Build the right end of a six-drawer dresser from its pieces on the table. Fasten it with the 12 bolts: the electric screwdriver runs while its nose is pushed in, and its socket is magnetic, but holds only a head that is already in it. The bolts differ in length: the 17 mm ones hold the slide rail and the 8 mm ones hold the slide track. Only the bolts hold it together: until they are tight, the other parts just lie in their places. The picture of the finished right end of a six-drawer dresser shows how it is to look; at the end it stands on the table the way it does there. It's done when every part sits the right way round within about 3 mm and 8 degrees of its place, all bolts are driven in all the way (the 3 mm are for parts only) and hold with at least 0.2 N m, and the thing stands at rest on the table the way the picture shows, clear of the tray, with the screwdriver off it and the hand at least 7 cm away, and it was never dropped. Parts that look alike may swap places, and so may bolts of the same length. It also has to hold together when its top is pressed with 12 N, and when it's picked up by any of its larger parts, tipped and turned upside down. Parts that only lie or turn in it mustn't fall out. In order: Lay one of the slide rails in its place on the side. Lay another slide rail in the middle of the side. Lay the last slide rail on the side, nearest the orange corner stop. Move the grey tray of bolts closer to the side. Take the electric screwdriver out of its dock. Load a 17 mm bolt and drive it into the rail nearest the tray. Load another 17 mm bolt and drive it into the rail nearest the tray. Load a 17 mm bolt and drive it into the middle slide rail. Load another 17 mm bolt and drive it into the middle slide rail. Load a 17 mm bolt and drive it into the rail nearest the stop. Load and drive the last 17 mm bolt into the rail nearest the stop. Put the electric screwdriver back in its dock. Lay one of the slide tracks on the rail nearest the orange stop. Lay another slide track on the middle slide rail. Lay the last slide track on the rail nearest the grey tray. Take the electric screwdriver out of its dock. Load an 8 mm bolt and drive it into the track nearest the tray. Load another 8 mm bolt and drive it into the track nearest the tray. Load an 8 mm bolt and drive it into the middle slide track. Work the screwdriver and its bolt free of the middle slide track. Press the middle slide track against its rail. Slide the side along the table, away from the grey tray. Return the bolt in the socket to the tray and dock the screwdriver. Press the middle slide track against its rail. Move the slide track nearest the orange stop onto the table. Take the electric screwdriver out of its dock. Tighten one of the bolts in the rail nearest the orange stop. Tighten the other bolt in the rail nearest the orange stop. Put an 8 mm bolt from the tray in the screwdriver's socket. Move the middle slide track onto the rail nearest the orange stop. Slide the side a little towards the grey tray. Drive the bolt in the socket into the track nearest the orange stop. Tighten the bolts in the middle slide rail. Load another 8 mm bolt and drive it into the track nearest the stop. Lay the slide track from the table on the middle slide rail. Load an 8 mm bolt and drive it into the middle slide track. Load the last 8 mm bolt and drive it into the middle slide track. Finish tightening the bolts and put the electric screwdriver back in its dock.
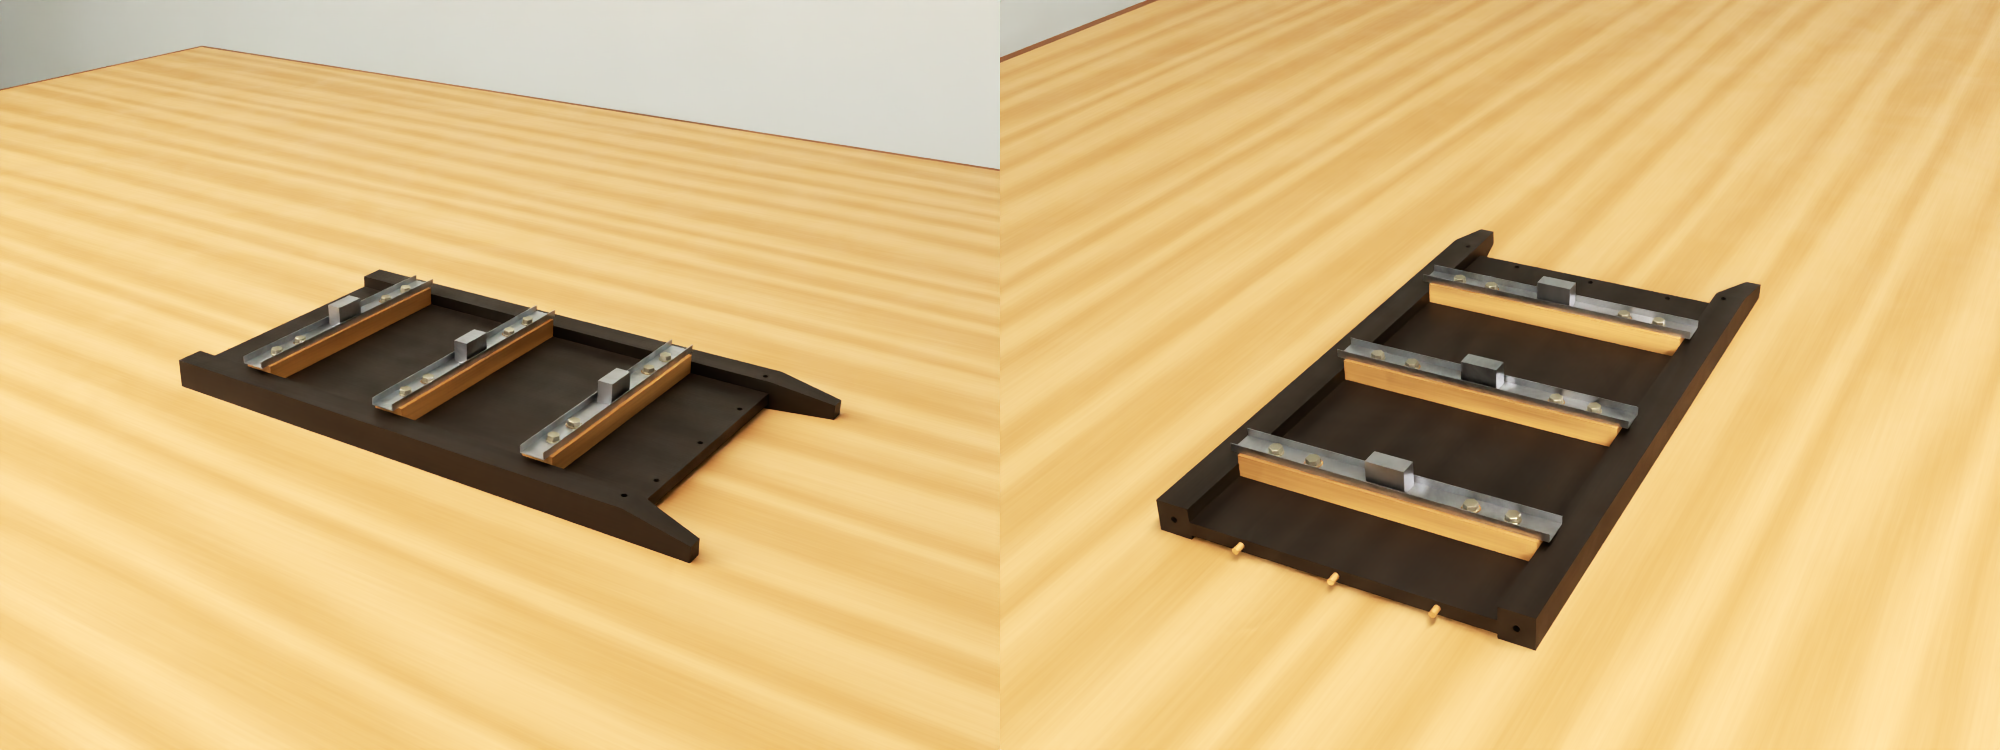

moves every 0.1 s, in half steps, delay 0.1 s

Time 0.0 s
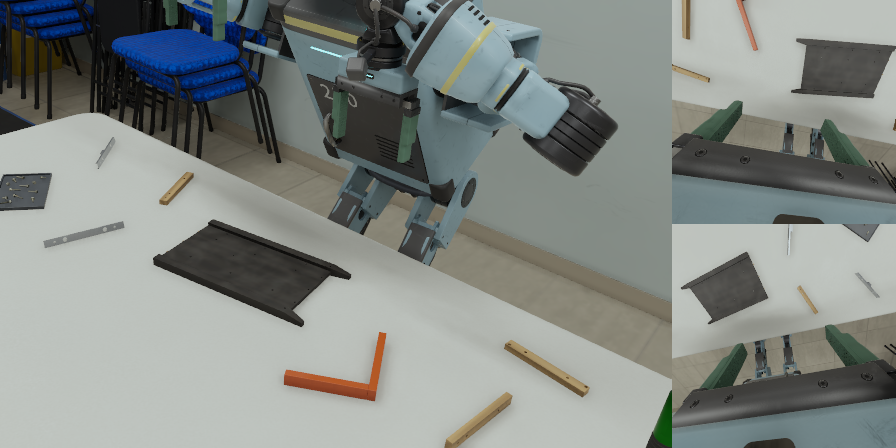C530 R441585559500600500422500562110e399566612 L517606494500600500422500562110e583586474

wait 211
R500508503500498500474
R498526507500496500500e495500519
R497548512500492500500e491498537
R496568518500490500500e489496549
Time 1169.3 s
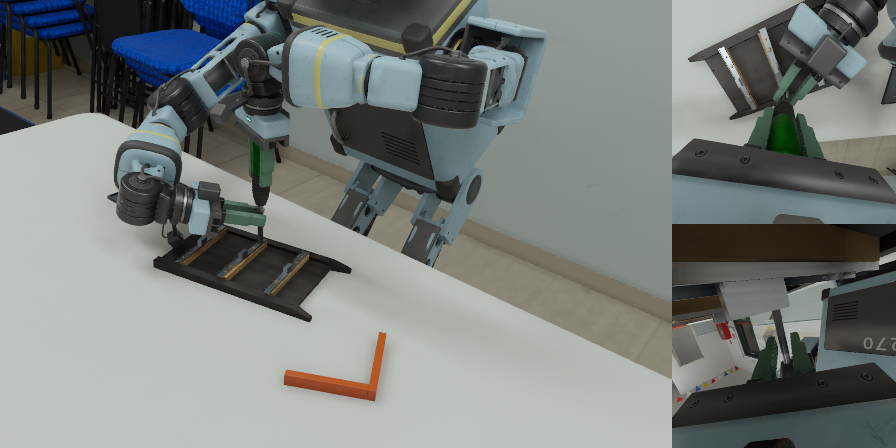C530 R476657525596520520480500598019e426633590 L474638524500600501448499585031e542579487

hold
hold
hold
hold
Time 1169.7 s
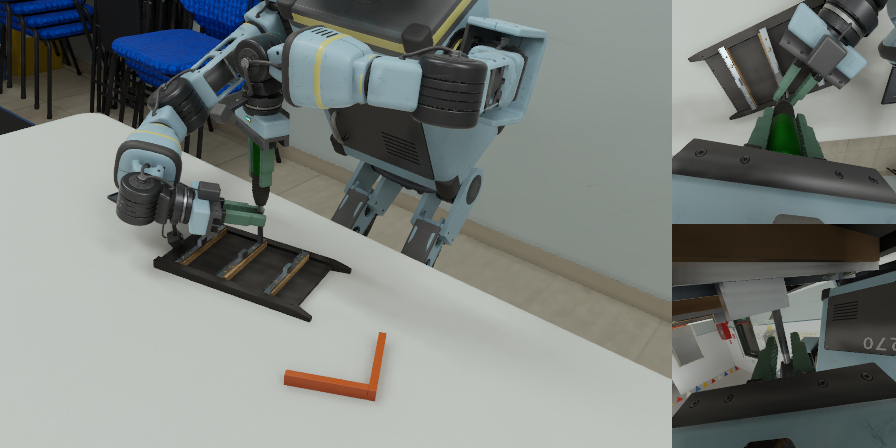C530 R476657525596520520480500598019e426633590 L474638524500600501448499585031e542579487

hold
hold
hold
hold
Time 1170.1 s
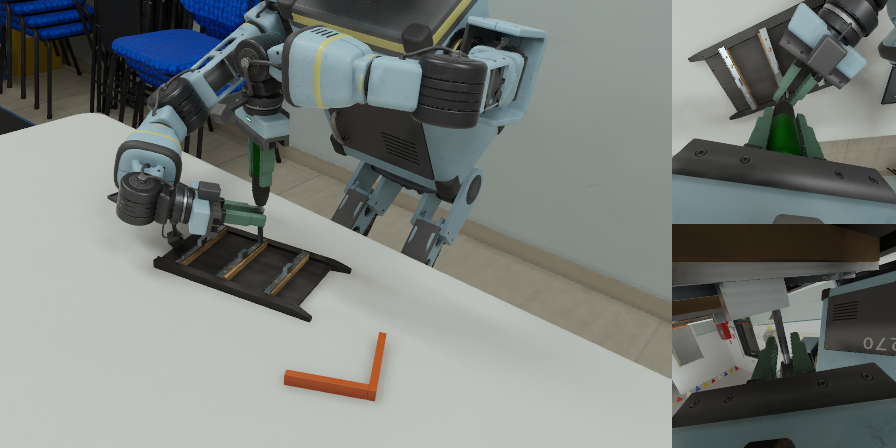C530 R476657525596520520480500598019e426633590 L474638524500600501448499585031e542579487

hold
hold
hold
hold
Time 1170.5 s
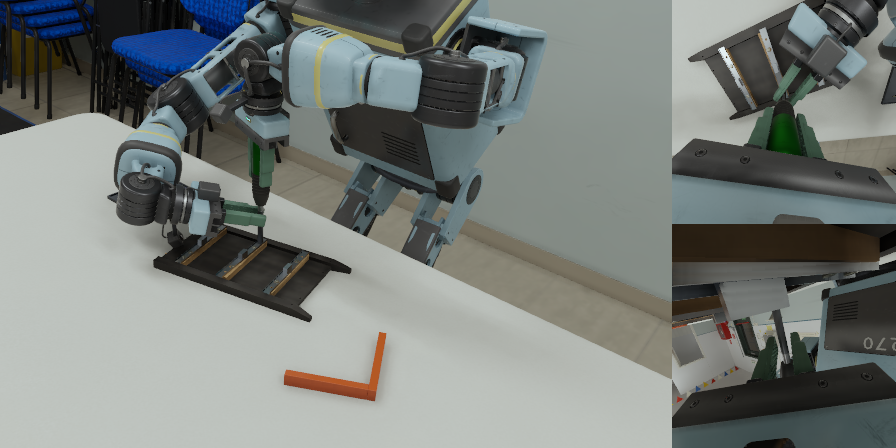C530 R476657525596520520480500598019e426633590 L474638524500600501448499585031e542579487

hold
hold
hold
hold
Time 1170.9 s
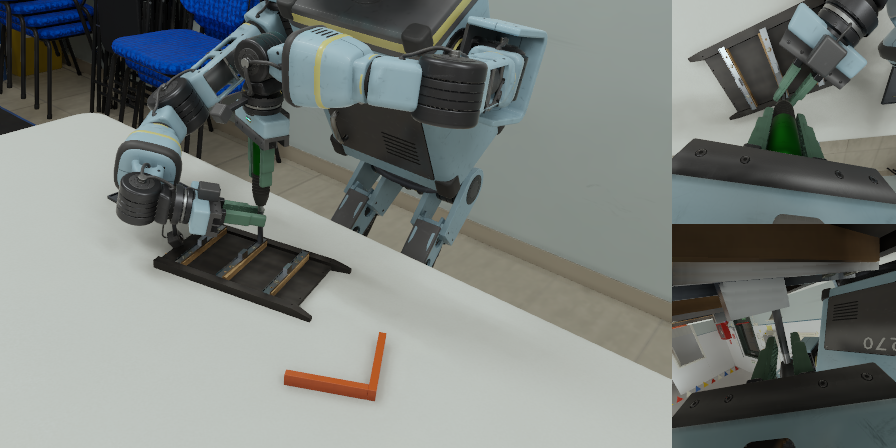C530 R476657525596520520480500598019e426633590 L474638524500600501448499585031e542579487

hold
hold
hold
hold
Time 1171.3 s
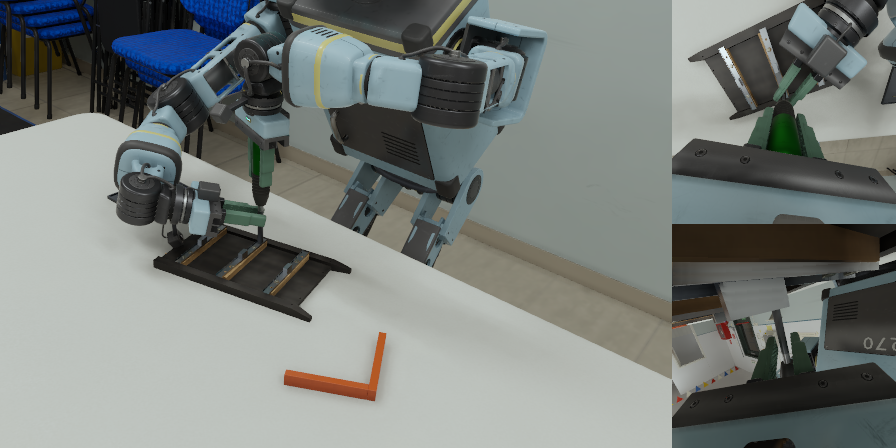C530 R476657525596520520480500598019e426633590 L474638524500600501448499585031e542579487

hold
hold
hold
hold
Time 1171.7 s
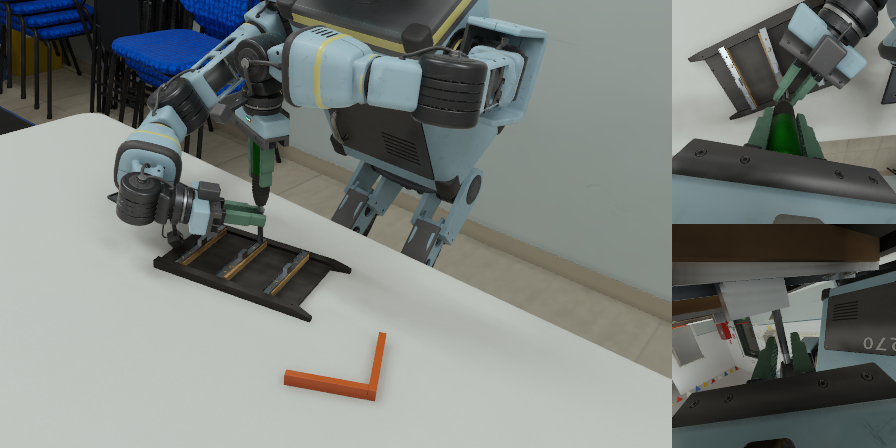C530 R476657525596520520480500598019e426633590 L474638524500600501448499585031e542579487

hold
hold
hold
hold
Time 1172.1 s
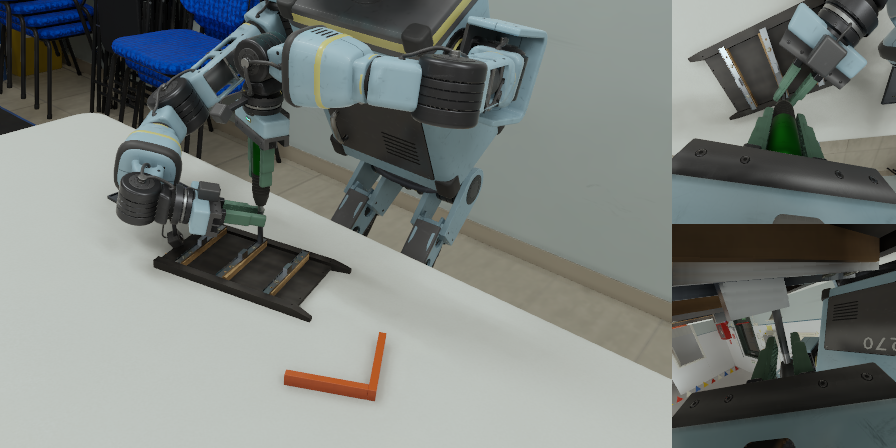C530 R476657525596520520480500598019e426633590 L474638524500600501448499585031e542579487

hold
hold
hold
hold
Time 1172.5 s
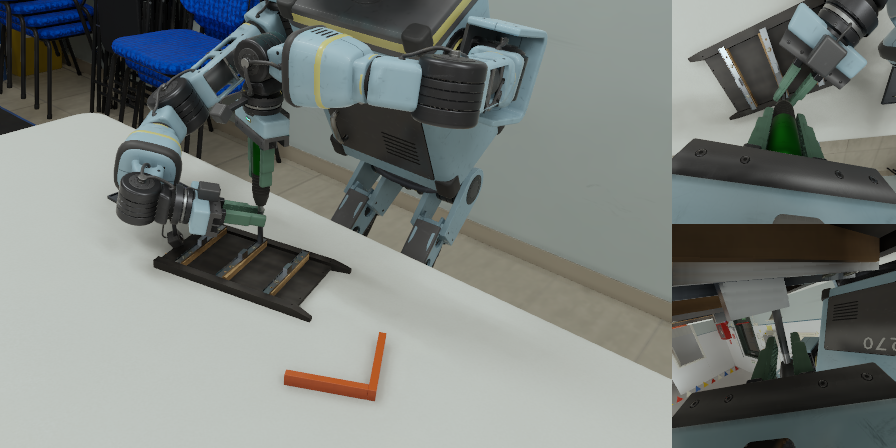C530 R476657525596520520480500598019e426633590 L474638524500600501448499585031e542579487

R500500500500506500500
R502500499500520500500
R500500497500532500500
R499500498500536500500
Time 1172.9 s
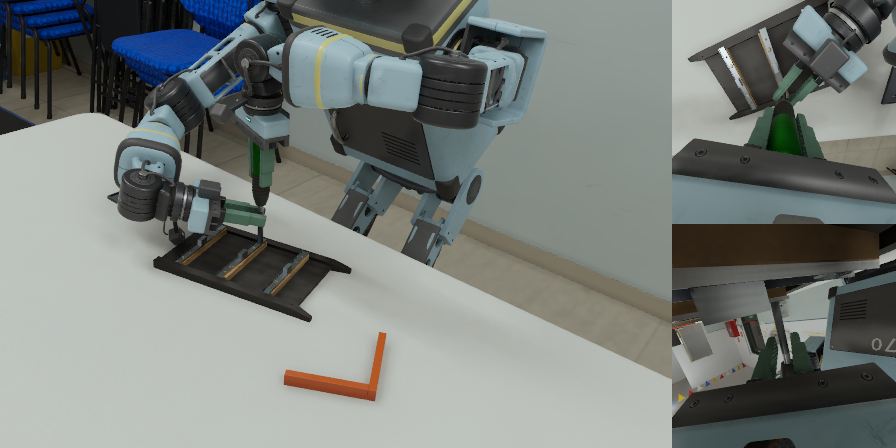C530 R476657525597520511489500599019e424635593 L474638524500600501448499585031e542579487

R499498496500536500500
R499498496500536500500
R499498498500536500500
R499502498499538498500
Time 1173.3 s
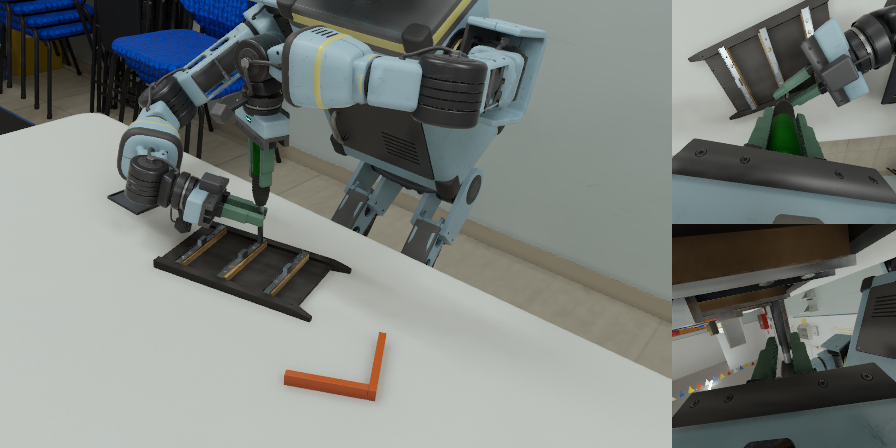C530 R476657524597521484516500599019e417639607 L474638524500600501448499585031e542579487

R499502498499536498500
R499500498500536500500
R498498497500536500500e484500554
R498502497500536500500
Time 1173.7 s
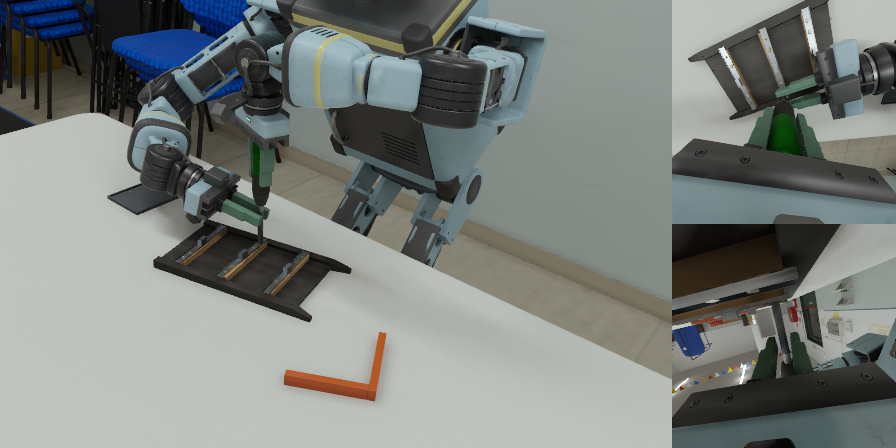C530 R476657523589521459542500591019e414642620 L474638524500600501448499585031e542579487

R498502497500536500500
R499502498500536500500
R497500500500538500500
R498500497500538500500
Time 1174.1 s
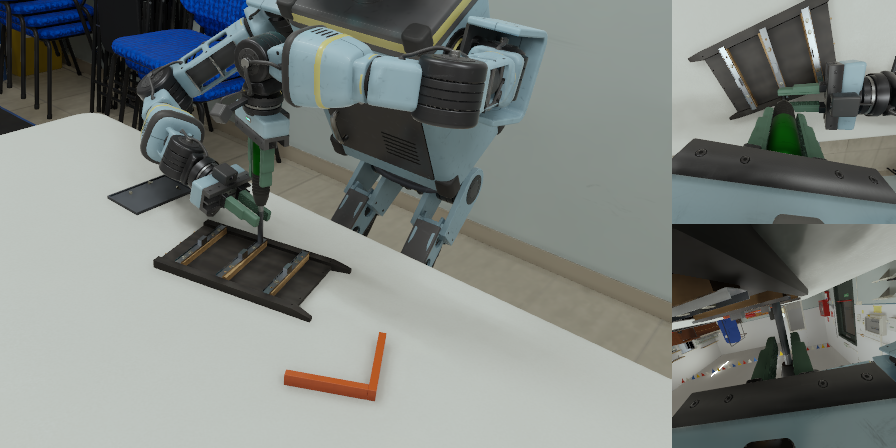C530 R476657523574521437565500576019e411641630 L474638524500600501448499585031e542579487

R505496496499532498500e463432491
R510494497499522498500
R500498500500516500500
R493500501500514500500
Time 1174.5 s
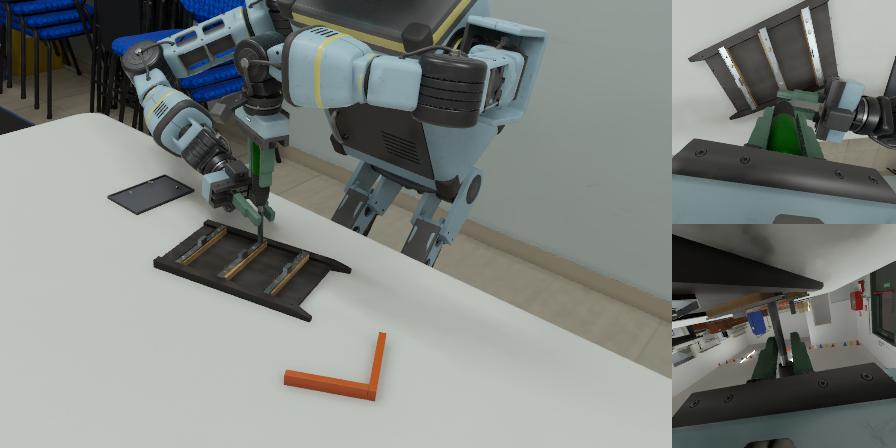C530 R477656522560521423579500561019e403627628 L474638524500600501448499585031e542579487

R496502501500514500500
R496504501501514502500
hold
R499502498
